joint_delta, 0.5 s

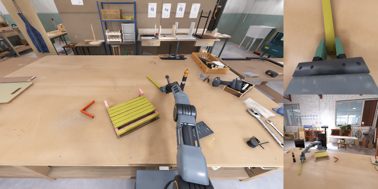R joints 9 73 35 52 37 111, 826 -27 783, 71 37 -61, 46 -89 0, 26. Torso joints 345. Base. Camera 25 167 1383, 76 1 -65, 1 -100 0

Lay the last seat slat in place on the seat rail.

R507452586546483440474 B500500500
